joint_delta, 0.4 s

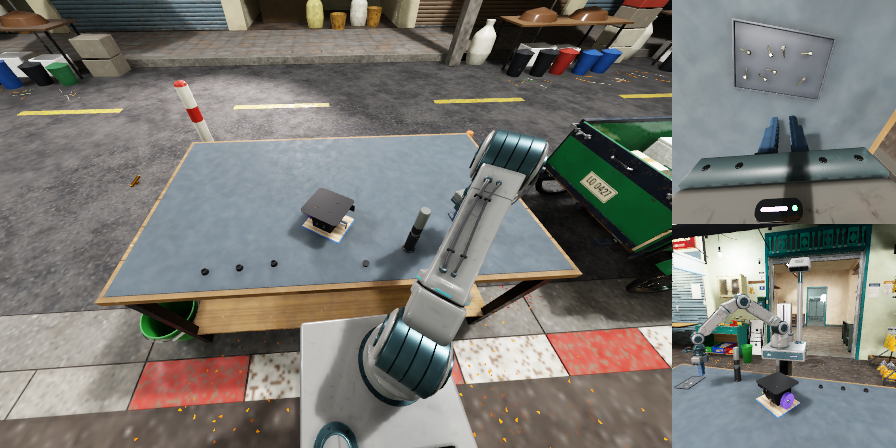R joints 38 52 -5 82 5 46 -150, 512 -393 63, 0 0 -100, -96 -27 0, 14. Torso joints 507. Base. Camera -1 142 752, 62 -6 -78, -10 -99 0

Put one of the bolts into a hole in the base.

R506508501483499509497503 B500500500
